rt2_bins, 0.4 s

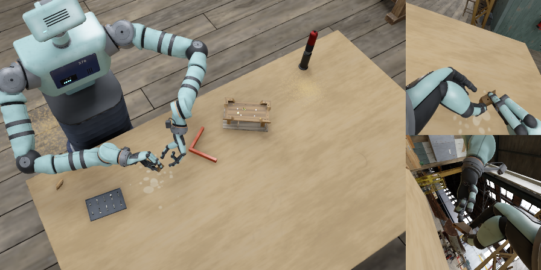R 603 95 175, 73 44 -52, 22 57 79, 3, tips 13 27 104, 13 49 105, 6 38 53. L 599 135 186, 2 -83 -55, -83 -32 46, 18, tips 13 -18 104, 13 -60 106, 6 -37 63. Base. Camera 1246 -109 1492, -44 27 -86, 53 85 0

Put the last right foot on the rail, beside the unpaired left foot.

0 128 128 128 128 128 128 255 127 128 128 128 128 128 128 128 128 128 121 121 133 115 130 202 128 128 128 128 129 128 128 128 128 128 128 128
